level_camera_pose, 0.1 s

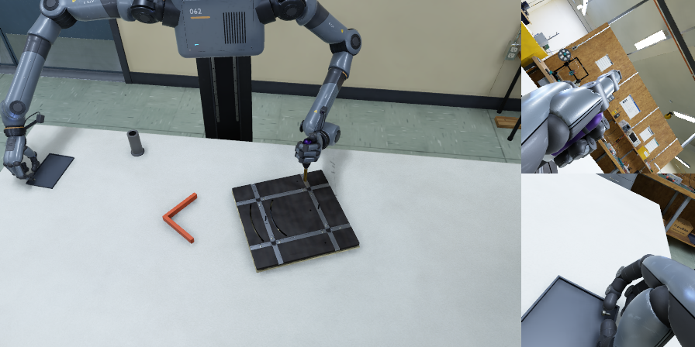R -761 1069 1006, 24 97 -6, -21 -1 -98, 2, tips 17 33 107, 25 60 109, 6 44 75, -13 41 66. L 88 902 965, -92 -23 -31, -36 21 91, 0, tips 70 -94 79, 25 -47 85, 6 -36 74, -13 -38 74. Base. Camera 1087, 0 73 69, 100 0 0
R310767502524597494479499402002t500500500i500500500m500500500r500500500 L522726491408477469464521591000t500500500i500500500m500500500r500500500 B500500500

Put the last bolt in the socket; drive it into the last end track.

R310767501524597494479499402002m500500499 L522727491409475467462519591000t498498500i500501498m500499499r500500498
